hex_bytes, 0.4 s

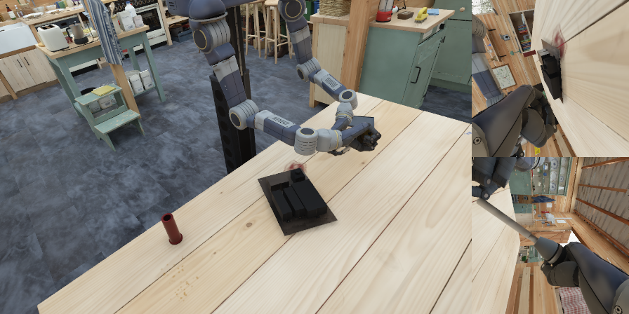R 382 578 698, 79 46 -41, 60 -44 66, 0, tips 35 64 103, 20 37 69, 6 36 68, -9 33 62, -22 37 54. L 323 703 834, 23 47 -85, 97 -9 21, 0, tips 18 -40 106, 19 -52 108, 7 -45 63, -10 -43 56, -22 -42 51. Base. Camera 1562, -7 62 78, 99 12 0

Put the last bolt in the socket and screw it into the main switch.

85C80180F8068087F9FFF8008008008008008008008008007ED7FF80A8008008007FF7FB803800800800FFF800800800800800800800800800800800800800800800800800800
